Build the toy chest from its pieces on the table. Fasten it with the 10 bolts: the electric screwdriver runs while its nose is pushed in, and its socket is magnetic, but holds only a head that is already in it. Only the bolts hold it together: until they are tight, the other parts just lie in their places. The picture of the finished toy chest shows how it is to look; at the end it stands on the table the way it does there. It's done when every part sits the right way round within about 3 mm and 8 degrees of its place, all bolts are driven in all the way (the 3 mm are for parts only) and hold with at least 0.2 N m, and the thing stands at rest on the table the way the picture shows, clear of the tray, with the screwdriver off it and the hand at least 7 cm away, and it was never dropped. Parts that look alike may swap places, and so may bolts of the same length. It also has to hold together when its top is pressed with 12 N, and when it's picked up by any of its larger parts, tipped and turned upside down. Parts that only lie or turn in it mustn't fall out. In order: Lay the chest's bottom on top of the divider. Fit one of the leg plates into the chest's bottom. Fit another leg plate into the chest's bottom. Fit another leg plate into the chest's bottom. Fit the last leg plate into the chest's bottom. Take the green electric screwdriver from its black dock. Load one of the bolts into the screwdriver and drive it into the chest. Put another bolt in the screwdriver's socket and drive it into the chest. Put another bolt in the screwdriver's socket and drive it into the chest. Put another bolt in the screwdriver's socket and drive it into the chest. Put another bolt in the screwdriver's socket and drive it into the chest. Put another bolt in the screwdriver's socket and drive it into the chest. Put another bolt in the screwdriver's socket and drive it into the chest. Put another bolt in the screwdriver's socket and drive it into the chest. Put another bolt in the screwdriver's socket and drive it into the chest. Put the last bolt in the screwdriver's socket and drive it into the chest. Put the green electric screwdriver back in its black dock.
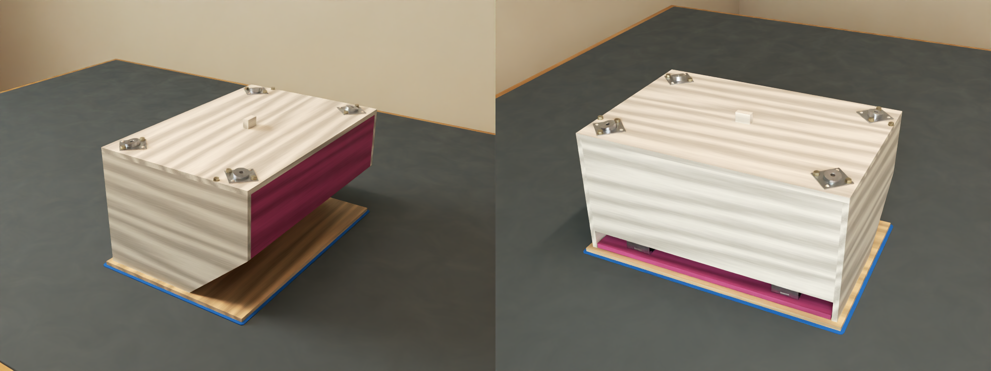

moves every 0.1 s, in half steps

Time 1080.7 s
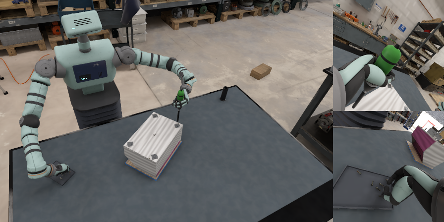C543 R374777417483598514585508552001t515530590i515550591m505537562e331725459 L521696470418520446444494583000t512466603i517461604m504463601e520704583

R480490508502558496500
R478494508502564494500
R476498509500568494500e435534547
R476498509500570494500
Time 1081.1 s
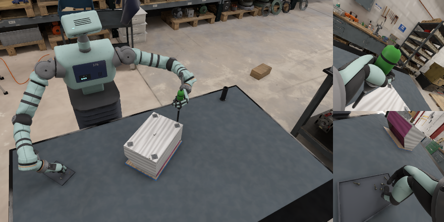C543 R371777418493598519599505512001t515530590i515550591m505537562e316731467 L520695470418520446444494583000t512466603i517461604m504463601e520704583

R476500509500570494500
R478504510500568494500
R478506510500564496500
R482508508498554496500
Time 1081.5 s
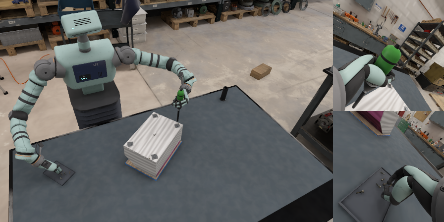C543 R366778419507598519590502456001t515530590i515550591m505537562e303736480 L520695470418520446444494583000t512466603i517461604m504463601e520704583

R484508508498540496500
R488506506500528498500
R494506504500516498500e500514518
R498502502498506498500
